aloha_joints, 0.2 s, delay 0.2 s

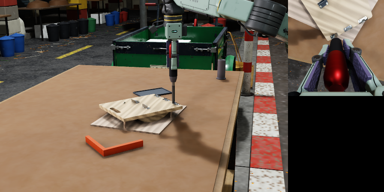R joints -71 106 77 104 70 98 -54, 673 129 193, -1 -1 -100, 31 -95 1, 29. Torso joints 609. Base. Camera 386 1511 483, 27 -92 -28, -96 -27 -2
[-1.243, 1.848, 1.338, 1.814, 1.225, 1.717, -0.944, 0.25, 0.609, 0.000, 0.000, 0.000]

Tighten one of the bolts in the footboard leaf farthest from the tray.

[-1.240, 1.852, 1.342, 1.816, 1.232, 1.719, -0.948, 0.12, 0.609, 0.000, 0.000, 0.000]
